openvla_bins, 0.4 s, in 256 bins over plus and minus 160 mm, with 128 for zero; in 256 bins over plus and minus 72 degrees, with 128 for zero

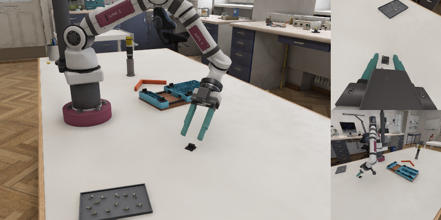R 78 69 840, -38 88 -29, -84 -20 50, 43. Camera 1186, 0 -93 -38

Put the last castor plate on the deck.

125 123 121 176 140 100 133
